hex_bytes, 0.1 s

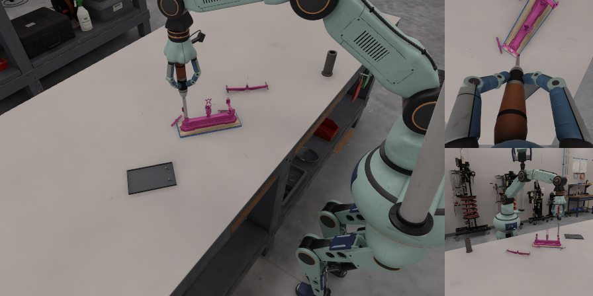R -125 607 854, -2 100 0, 36 1 -93, 22, tips 0 -25 145, 15 7 144, -15 7 144. Base. Camera 836, 0 73 69, 100 1 0

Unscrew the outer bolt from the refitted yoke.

7F37FC7FA7FF800A41F1B800800800800800800800800800800800800
